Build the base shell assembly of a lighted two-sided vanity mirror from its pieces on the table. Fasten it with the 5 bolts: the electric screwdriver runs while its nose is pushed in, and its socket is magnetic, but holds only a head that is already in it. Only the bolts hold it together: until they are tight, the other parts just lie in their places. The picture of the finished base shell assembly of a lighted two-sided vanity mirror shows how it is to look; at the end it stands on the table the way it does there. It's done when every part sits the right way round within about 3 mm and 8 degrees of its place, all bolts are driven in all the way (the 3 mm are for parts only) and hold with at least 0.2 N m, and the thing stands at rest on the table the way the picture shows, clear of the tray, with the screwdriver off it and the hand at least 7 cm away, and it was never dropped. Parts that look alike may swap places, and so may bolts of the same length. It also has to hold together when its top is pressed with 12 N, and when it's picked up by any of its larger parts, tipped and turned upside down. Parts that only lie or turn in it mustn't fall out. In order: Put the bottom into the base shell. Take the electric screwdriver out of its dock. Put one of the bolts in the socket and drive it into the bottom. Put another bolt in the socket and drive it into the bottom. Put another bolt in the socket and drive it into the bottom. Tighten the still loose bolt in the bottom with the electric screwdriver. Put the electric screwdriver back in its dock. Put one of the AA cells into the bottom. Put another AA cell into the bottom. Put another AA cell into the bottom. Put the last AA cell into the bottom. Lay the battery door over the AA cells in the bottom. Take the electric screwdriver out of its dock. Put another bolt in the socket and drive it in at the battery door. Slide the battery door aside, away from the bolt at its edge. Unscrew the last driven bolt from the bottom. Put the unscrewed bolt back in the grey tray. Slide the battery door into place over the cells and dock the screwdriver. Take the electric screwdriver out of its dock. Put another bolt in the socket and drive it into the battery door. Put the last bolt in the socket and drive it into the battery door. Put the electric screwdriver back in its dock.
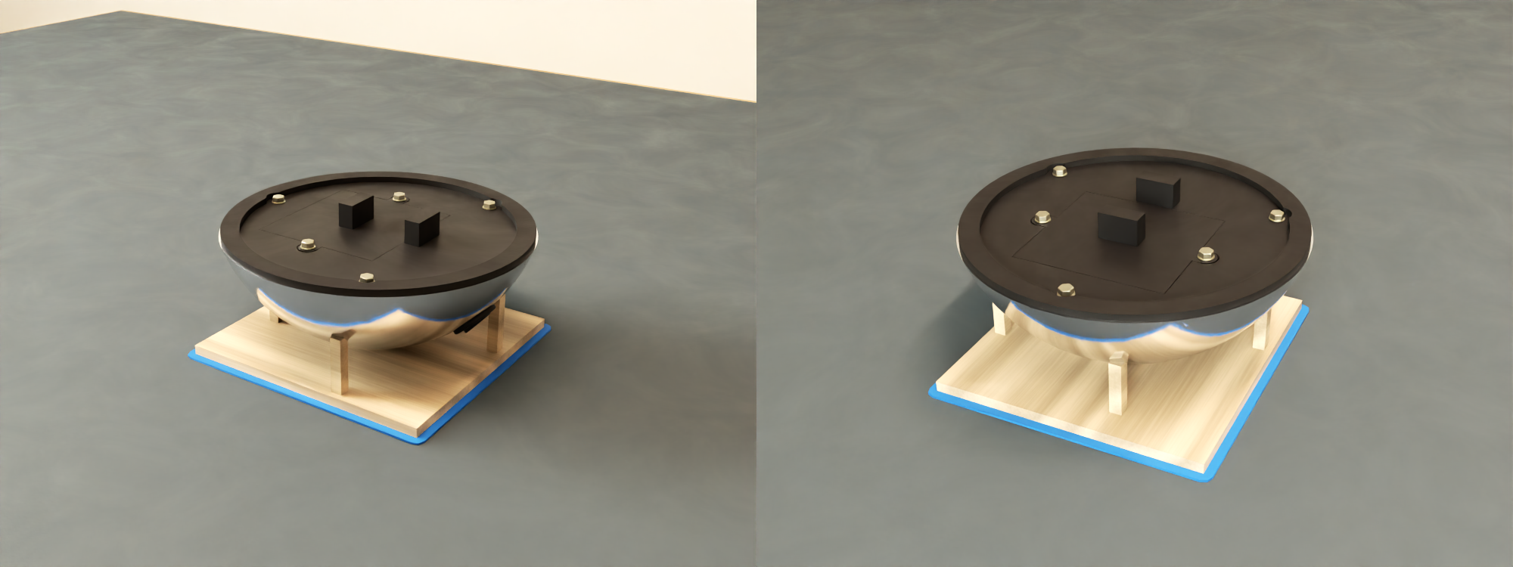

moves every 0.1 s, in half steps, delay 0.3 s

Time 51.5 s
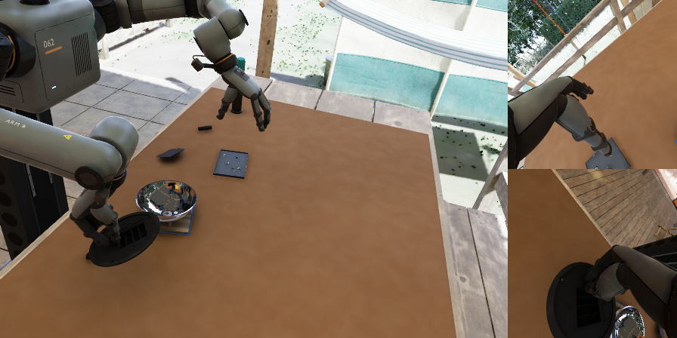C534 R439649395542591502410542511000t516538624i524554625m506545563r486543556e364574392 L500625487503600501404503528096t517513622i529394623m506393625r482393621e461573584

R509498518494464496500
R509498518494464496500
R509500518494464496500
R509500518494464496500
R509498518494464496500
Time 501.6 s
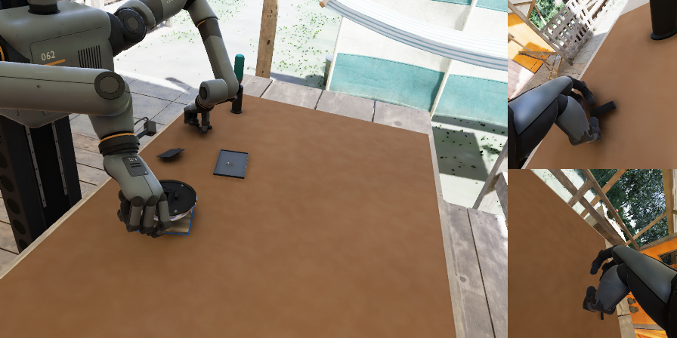C534 R463627378485597480572496430013t517526608i526567609m506543575r487540567e365564378 L468682574497600502563503422013t517474607i526433609m506456575r487460567e451571604

Lt500495500i499505500
hold
Li499505500
Li499505500
Li499505500
Lt500499500i499505500
Lt500498500i499505500
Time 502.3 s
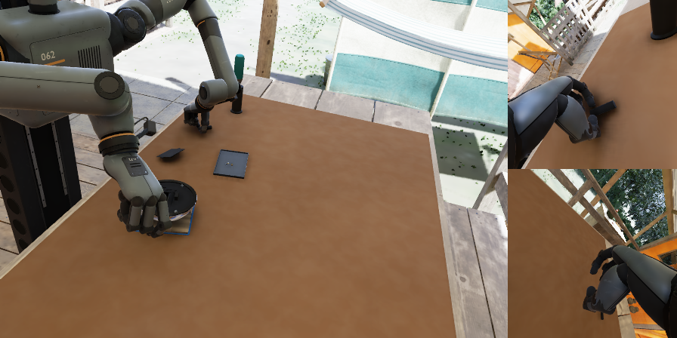C534 R463627378485597480572496430013t517526608i526567609m506543575r487540567e365564378 L468682574497600502563503422006t517470607i525438609m506456575r487460567e451571604

Lt500496500i499505500
Lt500500499i500501499
Lt501497498i500502497m500500498r500500498
Lt501496498i500503497m500500497r500500497
hold
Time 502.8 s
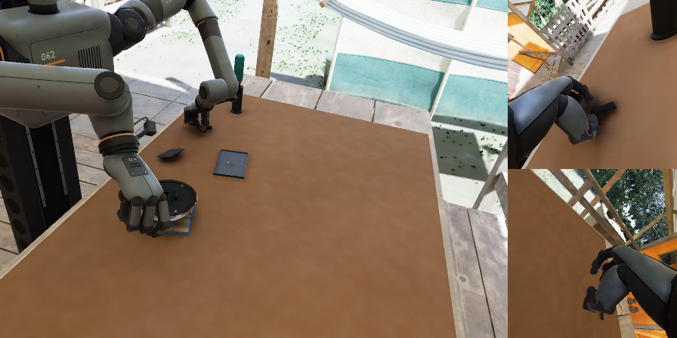C534 R463627378485597480572496430013t517526608i526567609m506543575r487540567e365564378 L468681574497600502563503422002t517468608i525444610m506456575r487460567e451571604

Lt501495499i500505498m500500497r500500497
Lm500500497r500500497
Lm500500497r500500497
Lm500500497r500500497
Lm500500497r500500497
